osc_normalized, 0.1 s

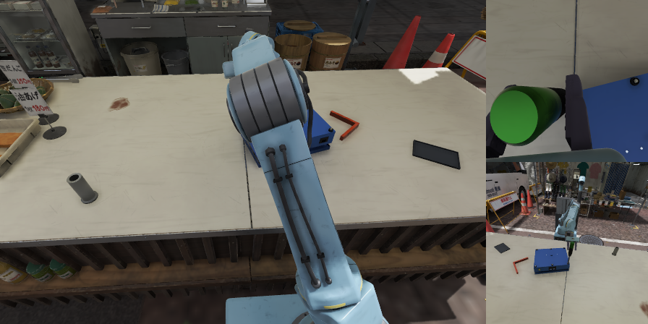R 778 130 253, 77 9 -63, 18 -98 7, 45. Base. Camera 20 180 607, 69 -4 -72, -6 -100 0

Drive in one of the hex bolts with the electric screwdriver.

[0.002, 0.009, -0.003, 0.000, 0.000, 0.000, 0.66, 0.000, 0.000, 0.000]
